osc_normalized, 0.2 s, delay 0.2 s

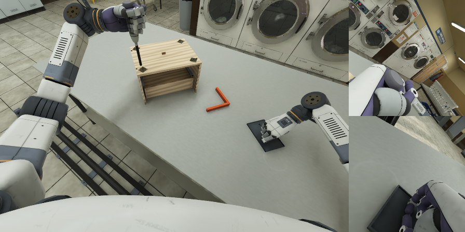R 441 -385 -3, -3 6 -100, -46 89 6, 0, tips 18 39 105, 19 56 107, 6 45 63, -10 42 57, -22 41 52. L 579 134 411, -60 -80 0, -80 60 -7, 0, tips 35 -65 101, 20 -39 66, 5 -38 66, -9 -33 62, -22 -31 60. Base. Camera 122 7 581, 58 5 -81, 9 -100 0

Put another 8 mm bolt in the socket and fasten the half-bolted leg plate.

[0.001, 0.001, 0.026, 0.000, 0.000, 0.000, 1.00, 0.000, 0.000, 0.000, 0.000, 0.000, 0.000, 0.000, 0.000, 0.000, 0.000, 0.000, 0.000, 0.000, 0.000, 0.000, 0.000, 0.000, 0.000, 0.000, 0.000, 0.000, 1.00, 0.000, 0.000, 0.000, 0.000, 0.000, 0.000, 0.000, 0.000, 0.000, 0.000, 0.000, 0.000, 0.000, 0.000, 0.000, 0.000, 0.000, 0.000]
